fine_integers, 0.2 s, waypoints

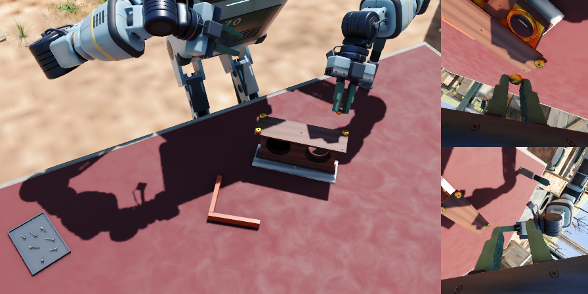R 390 -173 1108, 7 82 -56, -57 50 65, 32. L 565 42 959, 50 -47 -73, 41 87 -28, 17. Base. Camera 1165 -598 1727, -60 30 -74, 44 90 0
38998,-17298,110845,-7119,24060,12360,3165,56493,4228,95944,4178,24265,-5370,1656,0,0,0

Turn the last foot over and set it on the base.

39001,-17492,110932,-7062,24058,12388,3165,58837,3767,94555,5605,23320,-3302,0,0,-40,-2
